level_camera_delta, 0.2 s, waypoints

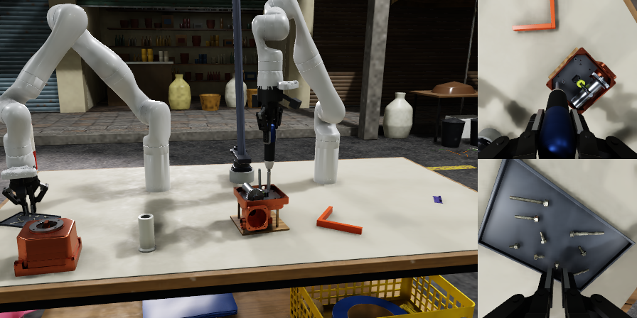R -652 480 1227, -5 98 18, -94 1 -34, 10. L 94 250 1239, 2 100 0, -51 0 -86, 32. Camera 513, 0 25 97, 100 0 0

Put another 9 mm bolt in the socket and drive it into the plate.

R500502500500500500499 L500504501500500500468
